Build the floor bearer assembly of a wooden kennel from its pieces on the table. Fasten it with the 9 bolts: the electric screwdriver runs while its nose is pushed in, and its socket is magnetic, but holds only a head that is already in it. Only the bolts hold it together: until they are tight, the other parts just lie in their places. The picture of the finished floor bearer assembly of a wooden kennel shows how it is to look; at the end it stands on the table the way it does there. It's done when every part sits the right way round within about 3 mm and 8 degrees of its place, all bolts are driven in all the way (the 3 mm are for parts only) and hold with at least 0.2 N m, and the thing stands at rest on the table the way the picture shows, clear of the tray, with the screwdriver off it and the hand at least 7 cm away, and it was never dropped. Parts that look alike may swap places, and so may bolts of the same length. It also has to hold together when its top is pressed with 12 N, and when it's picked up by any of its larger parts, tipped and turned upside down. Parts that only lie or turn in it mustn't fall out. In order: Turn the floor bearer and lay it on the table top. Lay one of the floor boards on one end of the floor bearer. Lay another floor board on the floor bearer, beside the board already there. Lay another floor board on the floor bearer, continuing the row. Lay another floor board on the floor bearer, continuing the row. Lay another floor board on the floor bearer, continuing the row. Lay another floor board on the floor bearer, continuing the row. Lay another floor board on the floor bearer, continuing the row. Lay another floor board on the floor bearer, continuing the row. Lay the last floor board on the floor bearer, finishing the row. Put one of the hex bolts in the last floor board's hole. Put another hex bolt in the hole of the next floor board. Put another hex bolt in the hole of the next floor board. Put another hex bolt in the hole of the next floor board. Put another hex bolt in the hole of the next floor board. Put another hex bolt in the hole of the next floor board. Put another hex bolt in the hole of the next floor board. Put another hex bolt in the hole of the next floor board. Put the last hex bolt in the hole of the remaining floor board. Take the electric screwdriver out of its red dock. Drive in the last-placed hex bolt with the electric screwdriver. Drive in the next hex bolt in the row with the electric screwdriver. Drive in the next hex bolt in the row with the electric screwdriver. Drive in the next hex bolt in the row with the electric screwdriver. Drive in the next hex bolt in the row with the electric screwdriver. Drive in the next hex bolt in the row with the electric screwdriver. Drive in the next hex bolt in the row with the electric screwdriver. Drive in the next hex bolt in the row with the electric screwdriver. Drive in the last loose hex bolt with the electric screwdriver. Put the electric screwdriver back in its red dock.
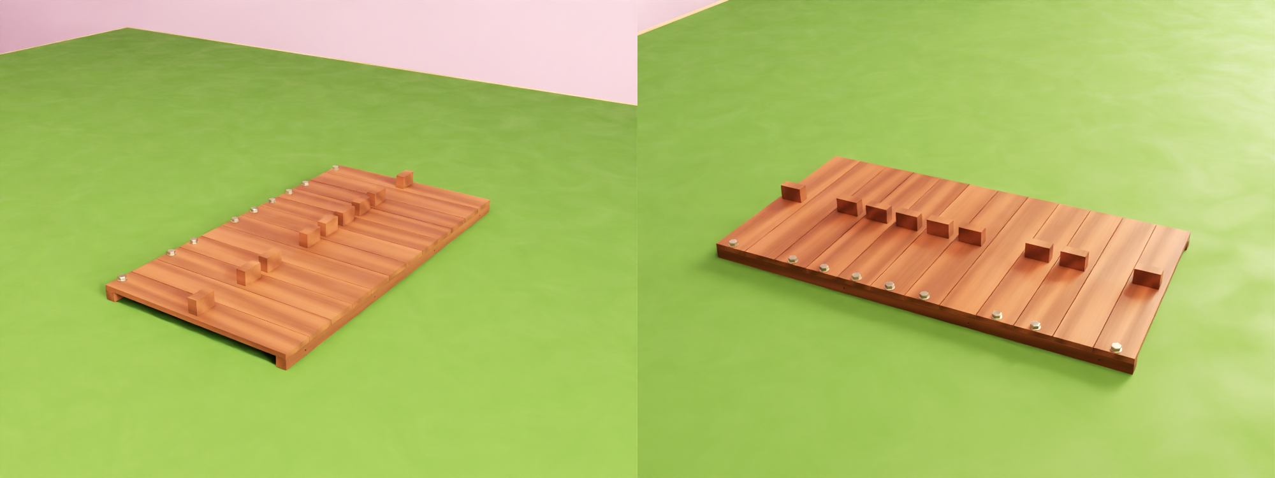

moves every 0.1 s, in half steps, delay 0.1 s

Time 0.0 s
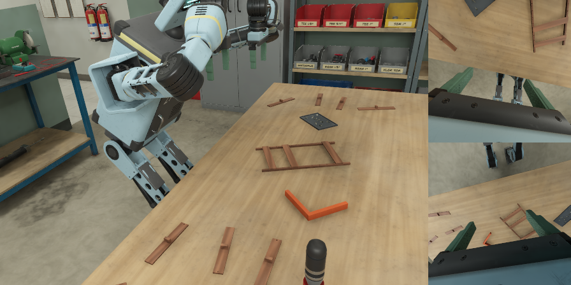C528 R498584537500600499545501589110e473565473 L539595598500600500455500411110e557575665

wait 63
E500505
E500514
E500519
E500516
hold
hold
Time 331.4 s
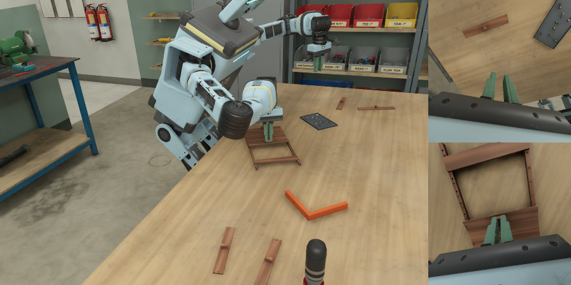C528 R542661557501598481400500494007e508609499 L617627661500600500415500447017e596585734

R500504500521500501500
R499506498521500501500
R500506500516500501500
R500508500512500501500
R500506500
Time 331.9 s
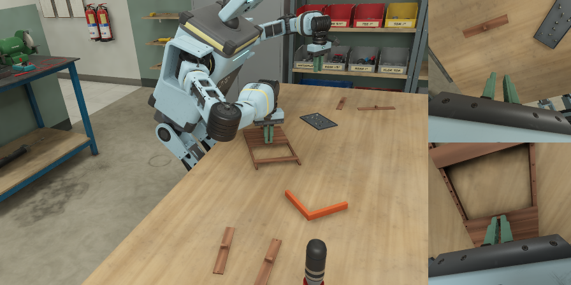C528 R542662557501600498400500494007e499608495 L617627661500600500415500447017e596584734

hold
R500506500500500500500
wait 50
R500506500500500500515
R500506500500500500510
hold
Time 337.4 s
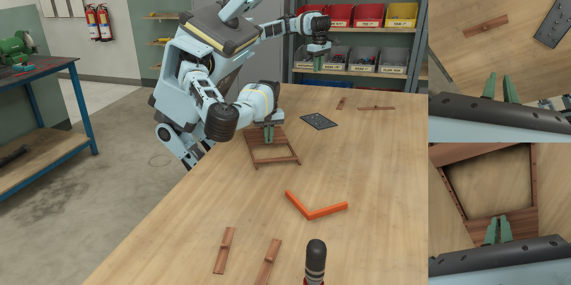C528 R542663557500600500400500494011e497608495 L617627661500600500415500447017e596584734

hold
R500496500
R500478500
R499458494500502500500
R493442477500508500500
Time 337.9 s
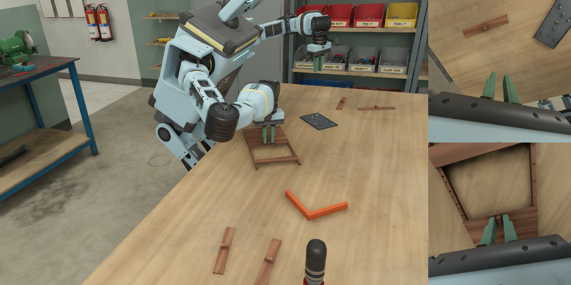C528 R542661557501600500400500494017e498608494 L617627661500600500415500447017e596584734

R484442454500518500504
R474460428500528500500e424460474
R468480411500536500497
R464488404500538500500
R462490403498540501500
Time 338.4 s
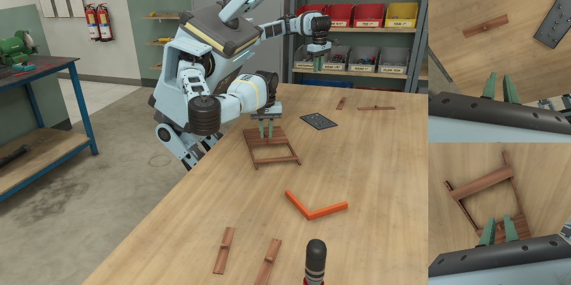C528 R537650543501600500401501513018e482599489 L617627661500600500415500447017e596584734

R463490405498540501500
R464492404500538500500
R466492403500538500500
R464492404500538500505
R464492404500538500500
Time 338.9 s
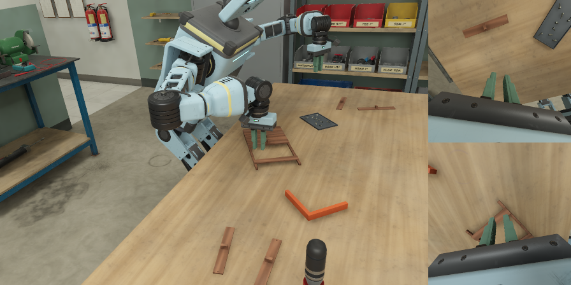C528 R528647517500600499412501548018e456592489 L617627661500600500415500447017e596584734

R464494404500538500497
R466496403500540500500
R465498401498540501500
R464500404498538501500
R464502404500538500500
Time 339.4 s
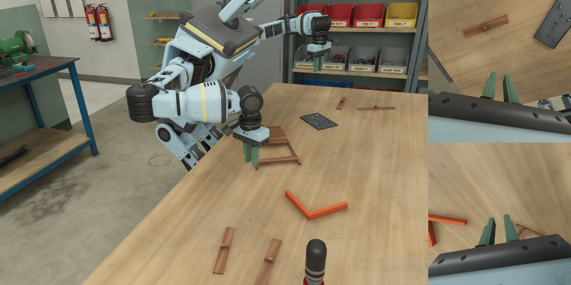C528 R518646491500600500435500576020e441587493 L617627661500600500415500447017e596584734

R466504403500538500500
R467506405498538501500
R466506403498540501500
R464508404500540500500
R465510405500538500500
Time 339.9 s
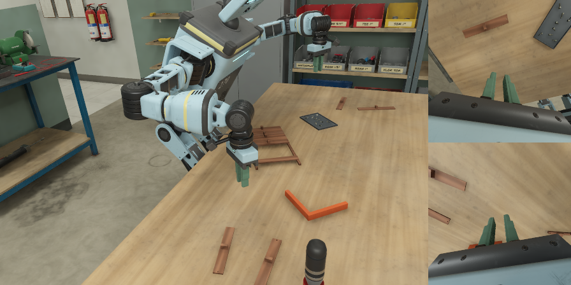C528 R509647465500600500466500594020e438586495 L617627661500600500415500447017e596584734

R467510405498538501500
R466510403497538499500
R466512403497538499500
R467512405498538501500e545510486
R471516412498536501500 Le500500500
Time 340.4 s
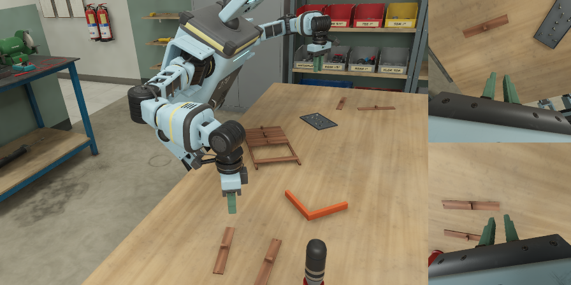C528 R500649441500600500498500600020e444589492 L617627661500600500415500447017e596584734

R476524427498528501500e552514487
R484532452498518501500
R493526472498510501500
R498526492
R502512499
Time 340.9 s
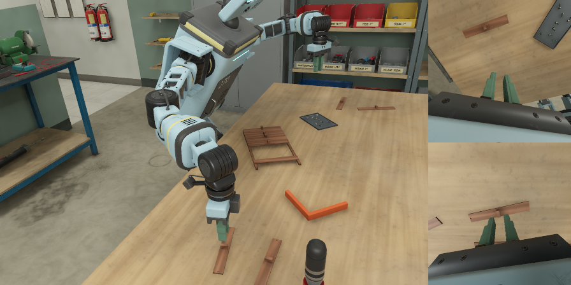C528 R494656423500600500524500597020e456592489 L617627661500600500415500447017e596584734

R500504500
hold
hold
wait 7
R500504500
R499514498
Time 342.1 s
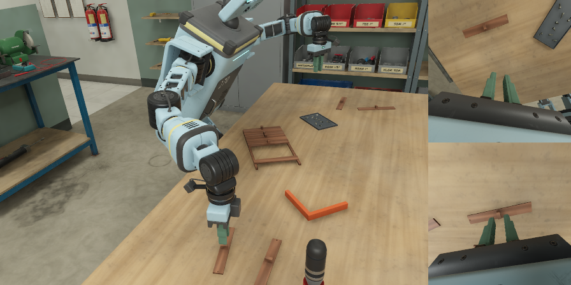C528 R494657422499600500524500597020e457593489 L617627661500600500415500447017e596584734

R499524498
R499526498
R502522499
R502518499
R500514500
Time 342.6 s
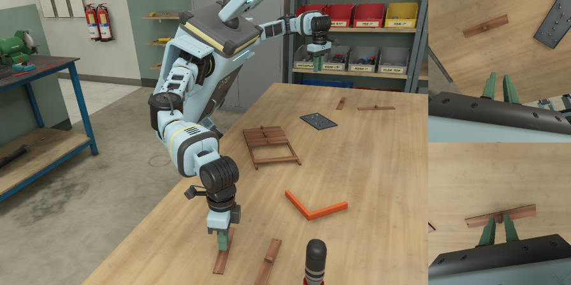C528 R494663422499600500524500597020e458595489 L617627661500600500415500447017e596584734

R500508500
hold
R500500500
R500500500500500500480
hold
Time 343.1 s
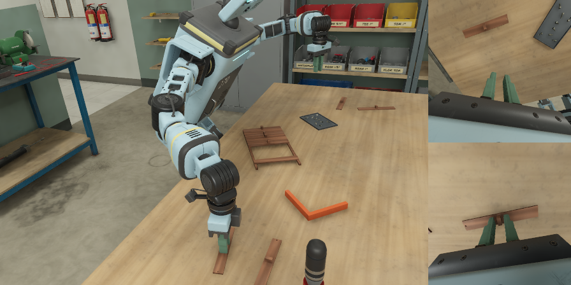C528 R494665422499600500524500597020e459595489 L617627661500600500415500447017e596584734

hold
hold
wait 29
R500492500
R500476500
R501456506500498500500
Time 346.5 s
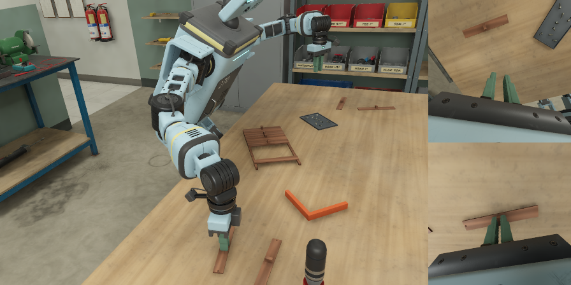C528 R494664422499600500524500597007e459595489 L617627661500600500415500447017e596584734

R507440523500490500500
R516440546501480502500
R527460571500470504500
R535480590500464504500
R537490595502462504500
